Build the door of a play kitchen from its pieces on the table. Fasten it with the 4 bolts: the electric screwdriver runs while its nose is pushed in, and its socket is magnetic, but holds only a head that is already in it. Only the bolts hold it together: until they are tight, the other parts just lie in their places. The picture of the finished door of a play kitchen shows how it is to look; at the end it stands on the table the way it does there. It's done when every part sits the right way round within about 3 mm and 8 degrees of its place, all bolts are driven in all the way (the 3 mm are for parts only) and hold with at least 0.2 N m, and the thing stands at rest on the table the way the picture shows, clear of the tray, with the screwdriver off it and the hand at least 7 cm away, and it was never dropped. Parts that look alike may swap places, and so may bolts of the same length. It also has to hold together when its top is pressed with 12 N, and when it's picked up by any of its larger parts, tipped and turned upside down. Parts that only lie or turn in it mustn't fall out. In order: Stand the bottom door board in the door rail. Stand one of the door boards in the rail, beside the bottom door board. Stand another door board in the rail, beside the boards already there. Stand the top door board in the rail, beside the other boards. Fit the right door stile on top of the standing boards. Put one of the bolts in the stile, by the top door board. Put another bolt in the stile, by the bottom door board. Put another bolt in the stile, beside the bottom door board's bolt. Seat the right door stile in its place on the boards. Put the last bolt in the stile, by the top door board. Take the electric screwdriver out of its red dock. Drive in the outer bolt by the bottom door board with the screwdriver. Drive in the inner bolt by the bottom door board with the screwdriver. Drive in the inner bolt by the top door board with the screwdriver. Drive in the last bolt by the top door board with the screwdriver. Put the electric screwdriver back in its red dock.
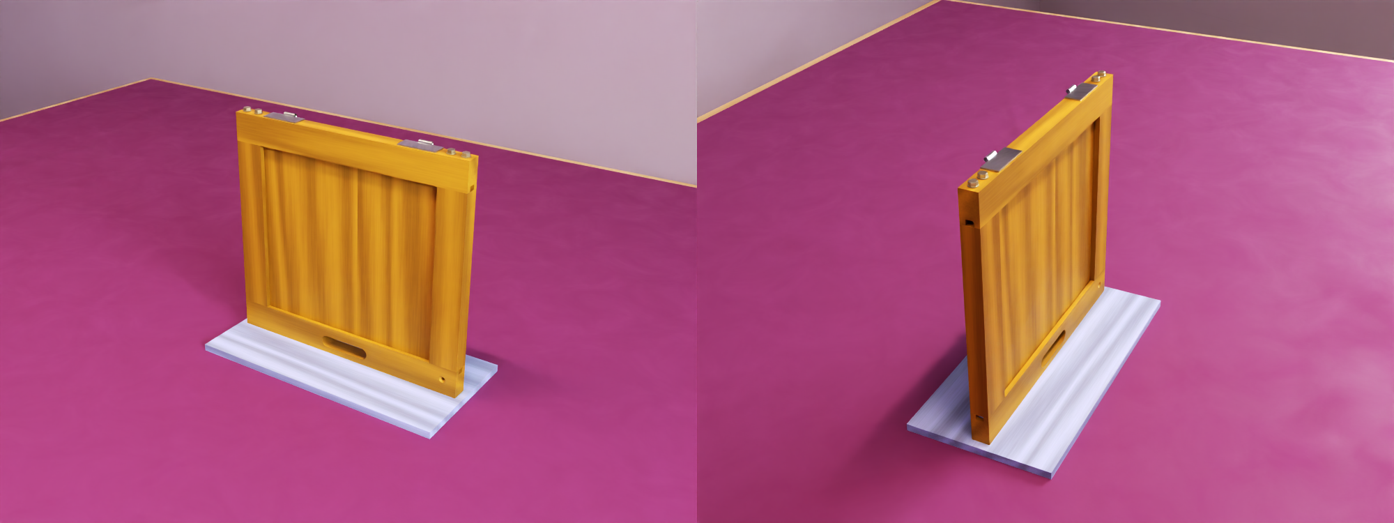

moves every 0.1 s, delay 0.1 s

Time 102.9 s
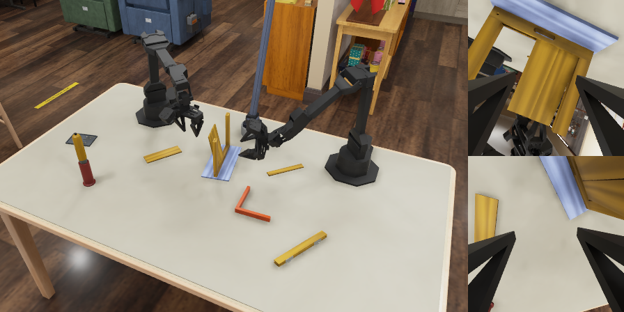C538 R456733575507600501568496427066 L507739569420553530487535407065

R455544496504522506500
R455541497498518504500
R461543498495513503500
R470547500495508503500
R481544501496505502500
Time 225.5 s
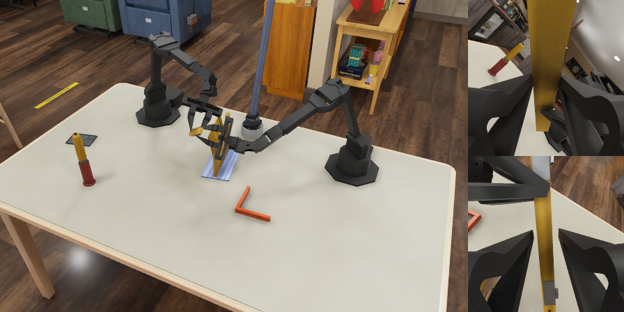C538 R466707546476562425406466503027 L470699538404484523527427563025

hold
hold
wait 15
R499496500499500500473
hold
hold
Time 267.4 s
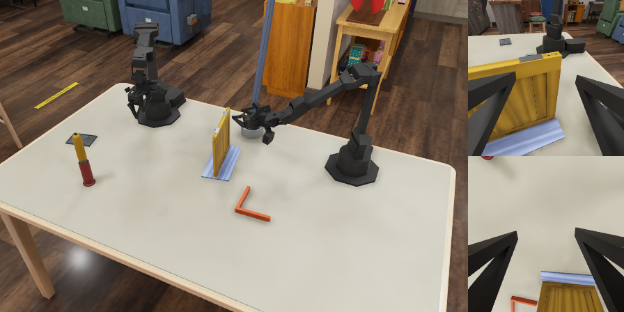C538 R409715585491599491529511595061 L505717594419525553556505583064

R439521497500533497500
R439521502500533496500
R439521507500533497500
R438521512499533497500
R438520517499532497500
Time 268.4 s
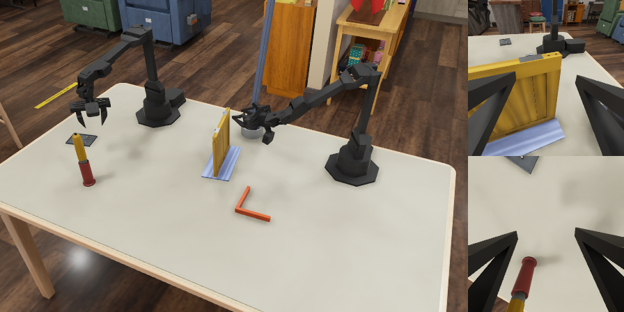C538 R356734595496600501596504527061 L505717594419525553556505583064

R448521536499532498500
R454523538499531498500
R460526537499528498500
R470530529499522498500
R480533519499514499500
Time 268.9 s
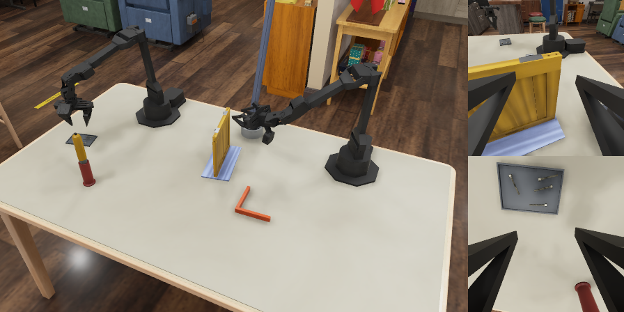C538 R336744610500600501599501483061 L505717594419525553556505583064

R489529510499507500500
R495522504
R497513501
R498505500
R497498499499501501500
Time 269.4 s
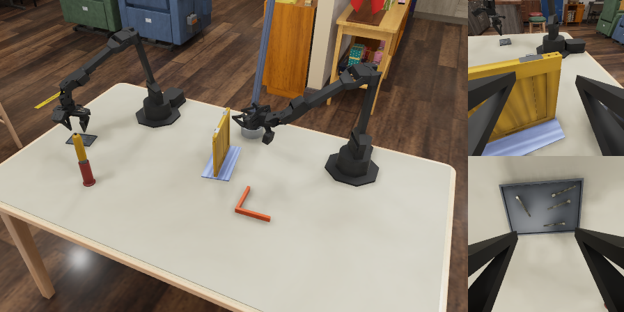C538 R333754614501600501597500475061 L505717594419525553556505583064

R497495499498500502500
R497494499
hold
hold
R498494499
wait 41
R497494499499500501460
R496498500499498501460
R495501503499494500460
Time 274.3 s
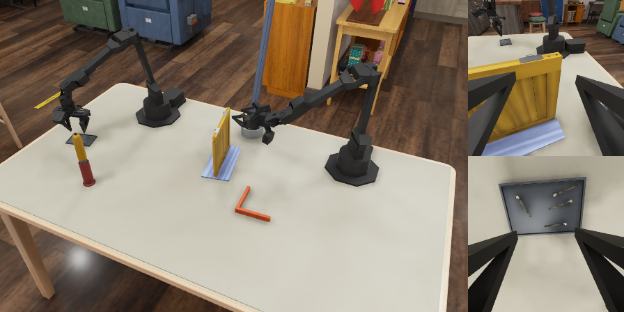C538 R332754614500600501597500475061 L505717594419525553556505583064

R493504506499490500460
R491506509499487500500
R489508511499484501500
R489510513499481500500
R488510514500481500500
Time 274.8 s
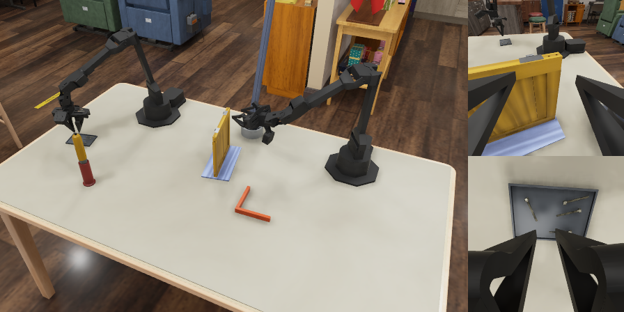C538 R330757617501600501600499493012 L505717594419525553556505583064

R488510514500481500500
R490511512499484500500
R492512509499487501500
R495513506
R497513502499496501500
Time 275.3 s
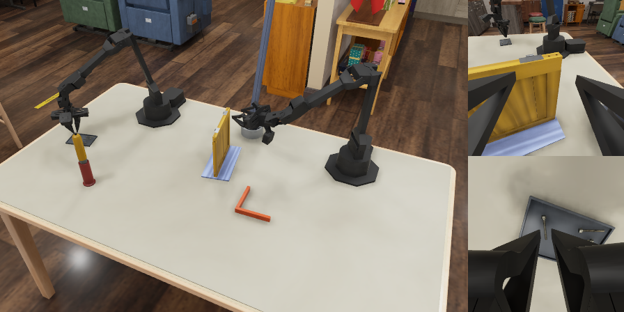C538 R326762622501600501598499518012 L505717594419525553556505583064

R498509501
R498504500
R497498499
R496494498499500502500
R496493498
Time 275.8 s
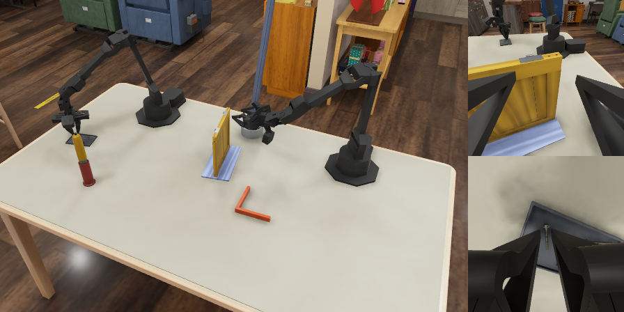C538 R326765623501600501598499521012 L505717594419525553556505583064

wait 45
R497495497
R497498496499500501500
R497498495
R497499494498501501500
R497498494
R497499495499500501500
R497500497
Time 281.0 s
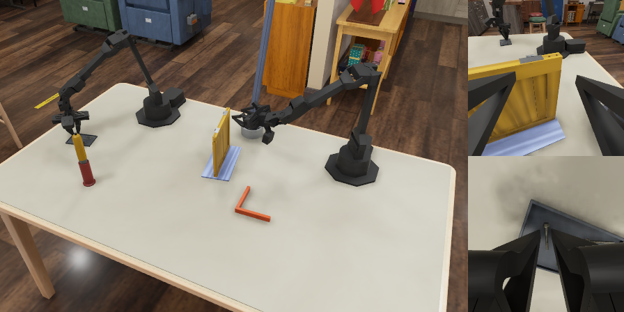C538 R326766622501600500598499520012 L505717594419525553556505583064

R498501497
R498500498500500500500
R498500499
hold
hold
R497497498499500501500
R497495498
R497494498499500502500
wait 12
R497494498499500502497
hold
hold
hold
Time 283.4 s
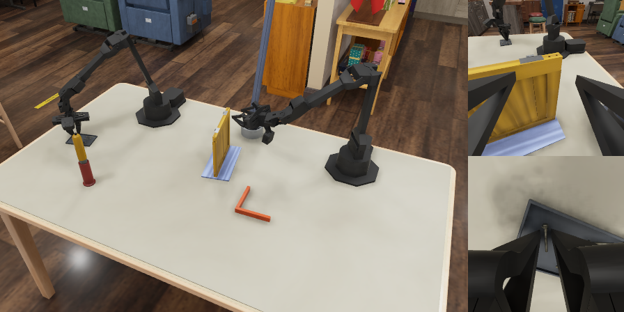C538 R326767622502600501598498520012 L505717594419525553556505583064

hold
R497494498499500501497
hold
R497494498499500501497
R497494498
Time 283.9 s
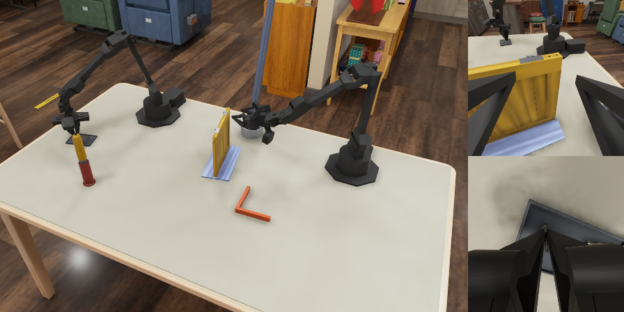C538 R326767622502600501598498520002 L505716594419525553556505583064

hold
R497494498499500502506
hold
hold
hold
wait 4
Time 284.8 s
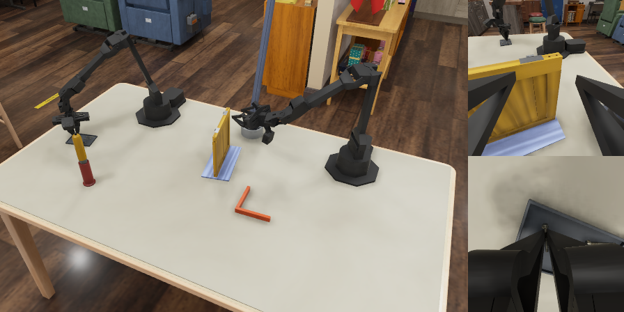C538 R326767622502600501598498520002 L505716594419525553556505583064

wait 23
R496491498
R495480497498500503500
R496467495498501503500
R503454490498505502500
R515449485499510500500
R535457478501517496500
R550467473503521493500
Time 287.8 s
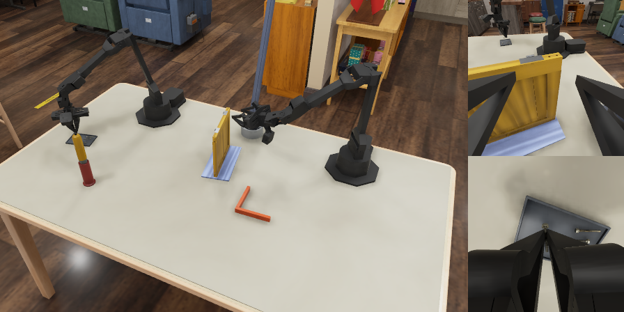C538 R328759621504600501599496515002 L505716594419525553556505583064

R558473470506524492500
R563476471508525491500
R565476476510526491500
R565475481511526492500
R566474485513525493500
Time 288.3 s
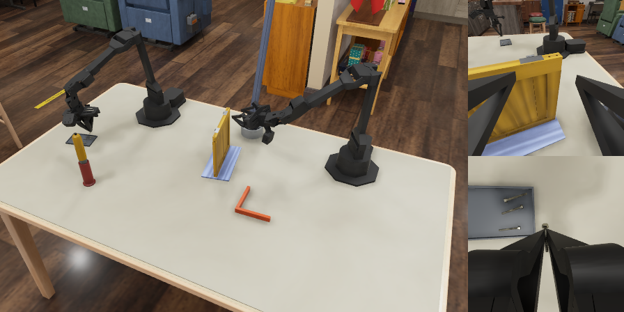C538 R351751611519598508596484477002 L505716594419525553556505583064

R566473488515525495500
R567474494518524496500
R567474499519523497500
R567474502519522498500
R567473502518520498500
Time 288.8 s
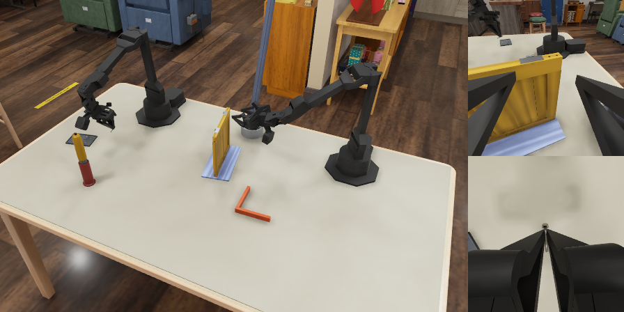C538 R377743606532592523578488439002 L505716594419525553556505583064

R568475500515516496500
R568479499513514494500
R569483496510511491500
R571486493508509489500
R572486490505507486500
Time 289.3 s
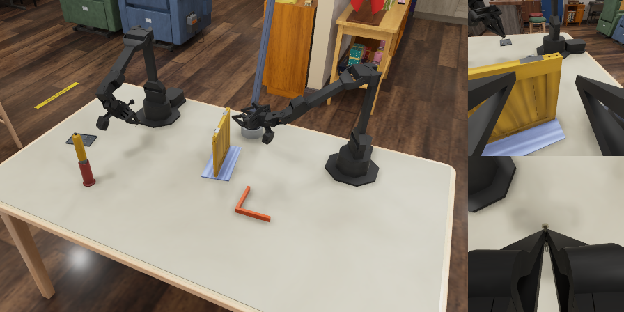C538 R407736606546581535558502419002 L505716594419525553556505583064

R572485488503506484500
R571484487502505483500
R570483487502505482500
R570480489502505481500
R570478491503506480500
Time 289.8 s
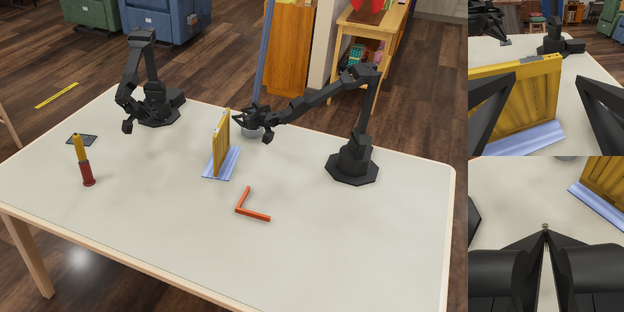C538 R436731601565567535551495414002 L504716594419525553556505583064

R569474493505506480500
R568472495507506480500
R567470498509506480500
R567469500510506480500
R566467503511506480500
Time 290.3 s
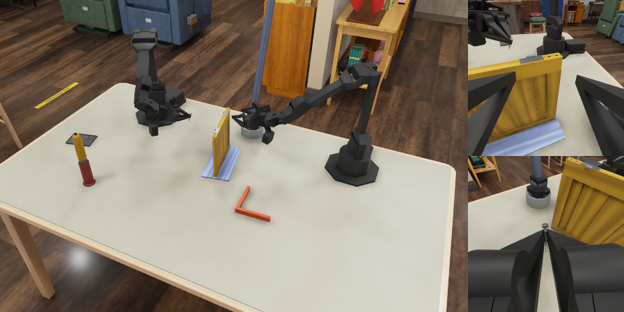C538 R463721600583544535542492410002 L505716594419525553556505583064

R565466507513506480500
R563465508515505481500
R558468508516505482500
R548477506514504485500
R535488504510503488500
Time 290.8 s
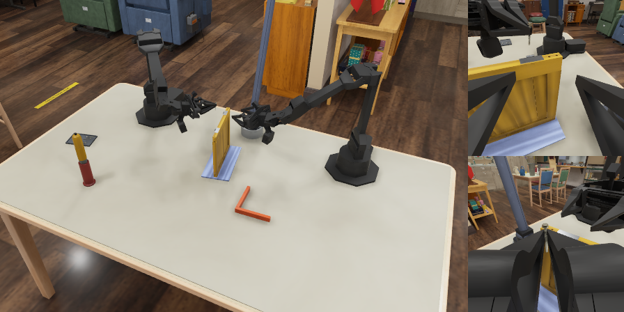C538 R488709603593515534535501406002 L504716594419525553556505583064

R520499502507502492500
R510504500
R504504499
R501500499500501499500
R500496500499501499500
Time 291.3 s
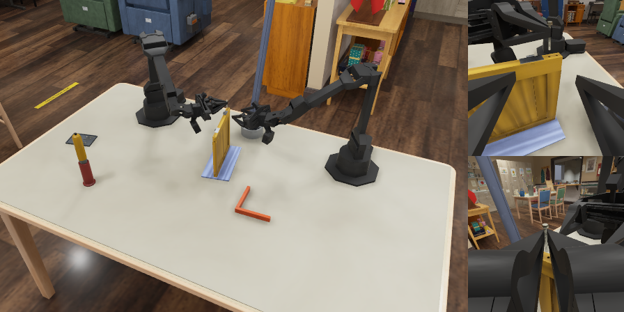C538 R495710603594504534533506406002 L504716594419525553556505583064

R500493500498501499500
R500492500
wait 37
R500492501
R500493501497500499500
R501495501497500500500
R501496501
R502495501497500500500
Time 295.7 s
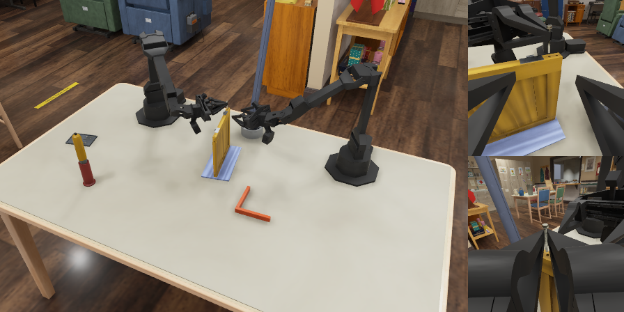C538 R495711603594505533533505406002 L504716594419525553556505583064

hold
R501494501
R501495500498500500500
R501495500498500501500
R501496500
R501495501497500501500
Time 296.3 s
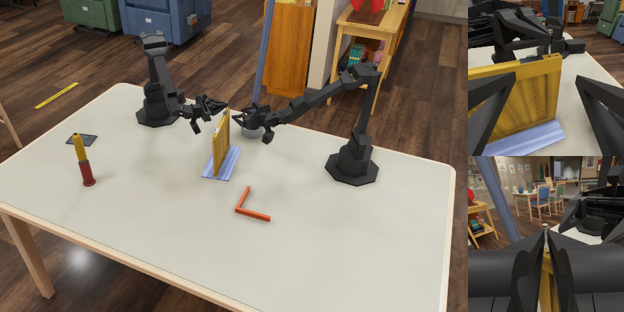C538 R495712603594508533533506406002 L504716594419525553556505583064

R501495501
R501495501497500500500
R501494502497500500500
R500494502
hold
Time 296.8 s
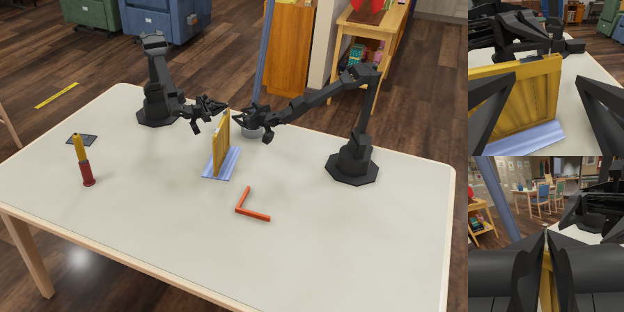C538 R496713603594510533533506406002 L504716594419525553556505583064

hold
R500492501
hold
hold
hold
hold
hold
hold
hold
hold
hold
hold
R500492500
hold
hold
hold
hold
hold
hold
hold
hold
hold
hold
hold
hold
hold
hold
hold
R499492501
R499492502498499498500
hold
hold
R499492502
hold
hold
R500492501
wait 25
R500492501498500499490
hold
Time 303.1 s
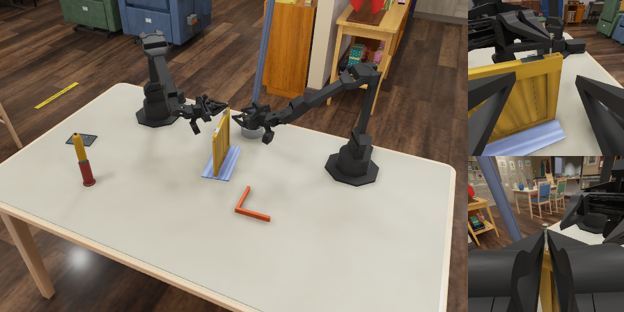C538 R495713604594509534533505406002 L504716594419525553556505583064

R500493501
hold
R500493501498500499514
R500493501498500499508
hold
